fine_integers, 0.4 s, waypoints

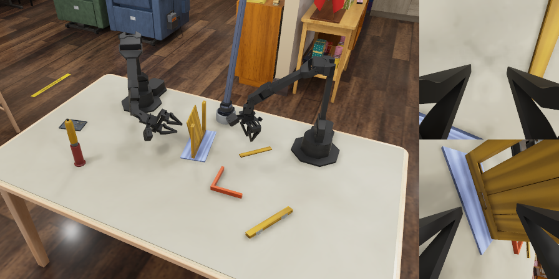R 275 -125 845, -39 81 -43, 13 51 85, 65. L 138 174 796, 0 0 -100, 69 72 0, 43. Camera 1441 582 1843, -71 -33 -62, -43 90 0
27519,-12495,84541,1226,-23586,-13740,6452,13772,17428,79642,11702,29131,55,4288

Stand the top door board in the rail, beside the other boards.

27516,-12493,84522,1225,-23584,-13735,6452,18112,22248,78907,11843,29107,28,4289
